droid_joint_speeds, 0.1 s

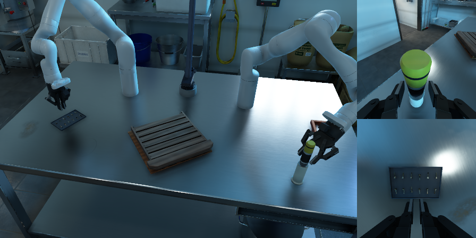R joints -64 35 -34 113 30 40 73, 362 -583 86, 0 0 -100, 88 -47 0, 11. L joints -36 52 26 91 -73 84 -37, 558 552 137, 54 -60 -59, -74 -67 0, 48. Camera 1415 218 914, -78 -15 -61, -19 98 0

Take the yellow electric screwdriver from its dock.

[0.00, 0.00, 0.00, 0.00, 0.00, 0.00, 0.00, 0.87, 0.01, -0.01, 0.00, 0.00, 0.00, -0.01, -0.01, 0.43]
